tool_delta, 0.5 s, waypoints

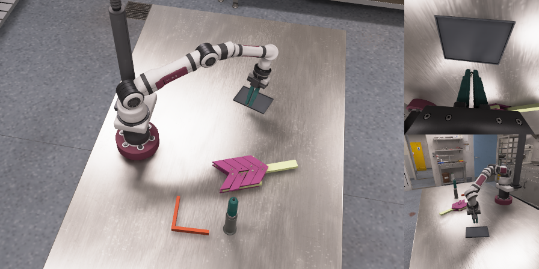R 213 1469 1267, -24 94 -22, 84 8 -54, 6. Camera 1514, 1 80 60, 100 -1 0

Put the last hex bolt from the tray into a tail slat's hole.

R453520502501482439494
